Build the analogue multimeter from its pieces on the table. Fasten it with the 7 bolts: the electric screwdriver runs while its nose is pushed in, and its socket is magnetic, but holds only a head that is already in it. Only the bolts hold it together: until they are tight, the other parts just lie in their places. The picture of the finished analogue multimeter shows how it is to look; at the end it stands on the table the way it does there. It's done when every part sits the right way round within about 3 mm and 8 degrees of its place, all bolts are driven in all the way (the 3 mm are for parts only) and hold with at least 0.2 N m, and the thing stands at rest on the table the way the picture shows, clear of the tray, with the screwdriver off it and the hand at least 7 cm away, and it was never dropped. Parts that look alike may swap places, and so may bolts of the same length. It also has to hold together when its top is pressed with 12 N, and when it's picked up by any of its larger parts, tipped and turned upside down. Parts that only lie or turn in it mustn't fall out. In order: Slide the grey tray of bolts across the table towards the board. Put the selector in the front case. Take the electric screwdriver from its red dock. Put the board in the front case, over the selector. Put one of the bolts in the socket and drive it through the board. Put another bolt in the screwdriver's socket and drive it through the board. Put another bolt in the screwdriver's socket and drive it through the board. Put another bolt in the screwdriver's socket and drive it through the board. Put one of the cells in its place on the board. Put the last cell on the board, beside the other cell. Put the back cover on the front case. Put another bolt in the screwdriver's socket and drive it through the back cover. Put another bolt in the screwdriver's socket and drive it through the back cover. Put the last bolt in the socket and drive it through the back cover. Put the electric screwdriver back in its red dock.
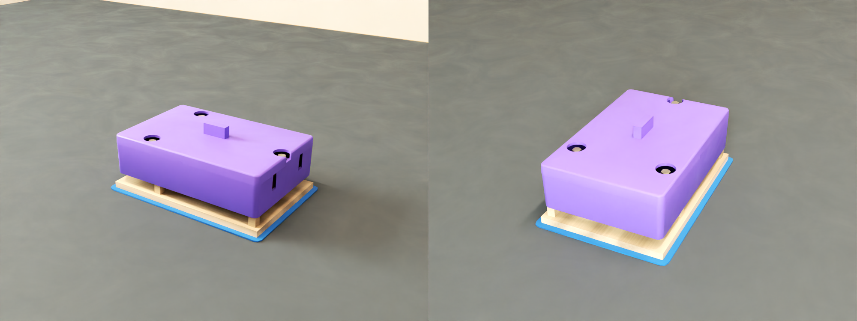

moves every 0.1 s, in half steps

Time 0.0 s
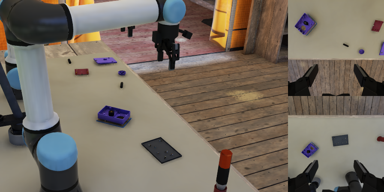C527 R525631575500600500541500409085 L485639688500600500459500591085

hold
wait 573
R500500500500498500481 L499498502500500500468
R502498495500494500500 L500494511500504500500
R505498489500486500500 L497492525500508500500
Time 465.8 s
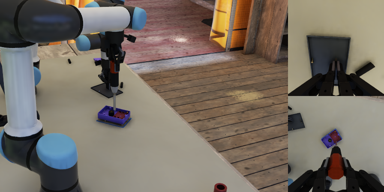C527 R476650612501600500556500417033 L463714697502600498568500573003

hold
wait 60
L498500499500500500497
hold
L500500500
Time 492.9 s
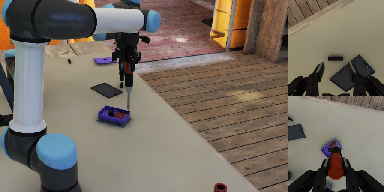C527 R491654621500600501556501417033 L480704709500600499499499400059

R495516498
R496512498
R499510497
R499508497
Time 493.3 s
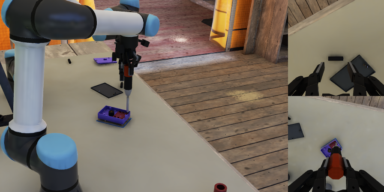C527 R490658620500600501556501417033 L480704709500600499499499400059

R500506500
R502504501
R500504500
R500502500
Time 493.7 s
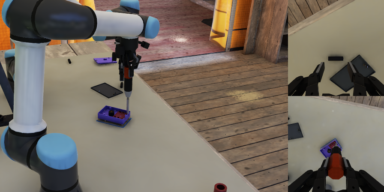C527 R490659620500600501556501417033 L480704709500600499499499400059

R500502500
R501502498
hold
R500502500
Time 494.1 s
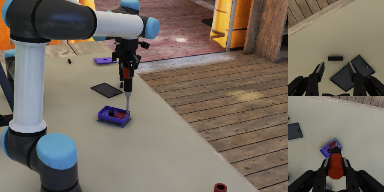C527 R490660620500600502556501417033 L480704709500600499499499400059

hold
hold
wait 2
R499500497
R498498495
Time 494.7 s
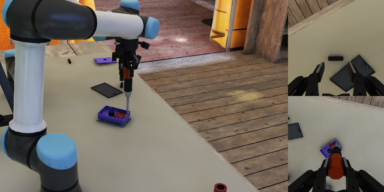C527 R490660620500600502556501417033 L480704709500600499499499400059

R498498495
R497496497498500499500
R497496497
R499496497
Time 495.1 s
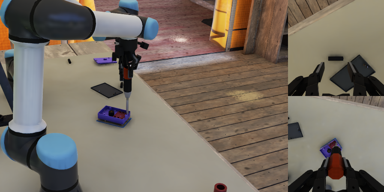C527 R489660619501600502556501417033 L480704709500600499499499400059

R502498501
R504502506
R504502506
hold
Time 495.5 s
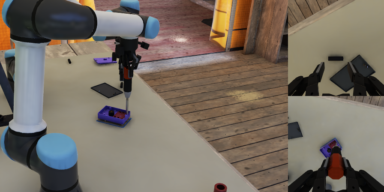C527 R490660620500600500556500417033 L480704709500600499499499400059

hold
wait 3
R500498500
R500494500
R500492500
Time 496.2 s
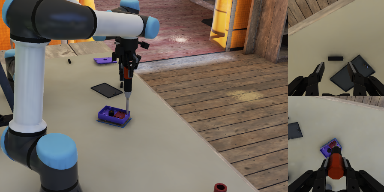C527 R490659620500600501556500417033 L480704709500600499499499400059

R500492500
hold
R500498500
R499502502
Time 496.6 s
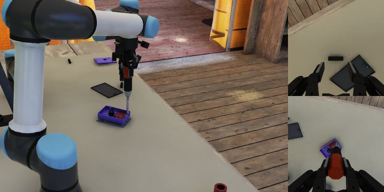C527 R490659620501600501556500417033 L480704709500600499499499400059

R500504500
R500506500
R500506500
R500506500
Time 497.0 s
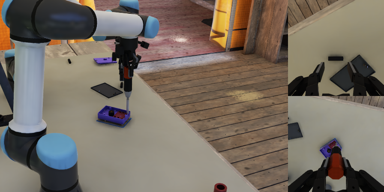C527 R490659620501600501556500417033 L480704709500600499499499400059

R500506500
hold
hold
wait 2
R500502500
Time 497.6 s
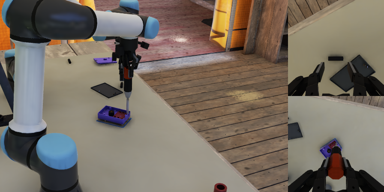C527 R490660620501600501556500417033 L480704709500600499499499400059

R499498502
R498498505
R496498505
R498496504
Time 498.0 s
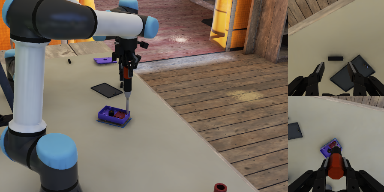C527 R489660620501600500556499417033 L480704709500600499499499400059

hold
R501500498
R502502495
R505502494
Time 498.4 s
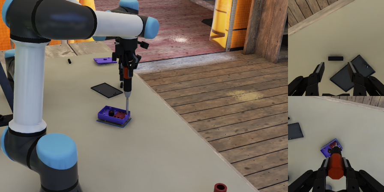C527 R490660620500600502556501417033 L480704709500600499499499400059

hold
hold
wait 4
R499498497
R498496495
